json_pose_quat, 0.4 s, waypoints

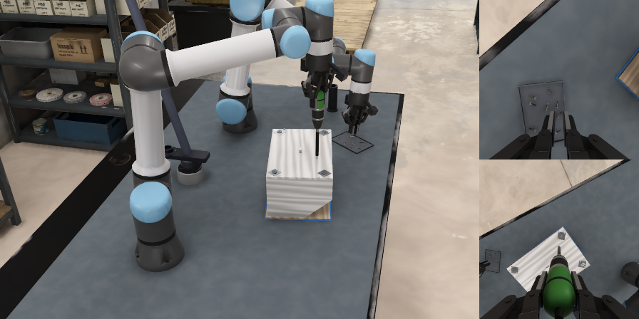R 478 -87 404, 0 0 -100, -44 -90 0, 35. L 544 331 88, -8 -13 -99, -66 -74 15, 12. Camera 736 -1582 1143, -28 80 -53, 95 29 -6
{"right": {"position": [0.478, -0.087, 0.404], "rotation": [0.001, -0.974, 0.227, 0.002], "gripper": 0.035}, "left": {"position": [0.544, 0.331, 0.088], "rotation": [0.075, 0.932, -0.354, -0.015], "gripper": 0.012}}

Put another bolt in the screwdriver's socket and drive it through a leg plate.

{"right": {"position": [0.491, -0.132, 0.388], "rotation": [0.000, -0.985, 0.175, -0.002], "gripper": 0.025}, "left": {"position": [0.553, 0.342, 0.053], "rotation": [0.018, 0.904, -0.427, -0.007]}}
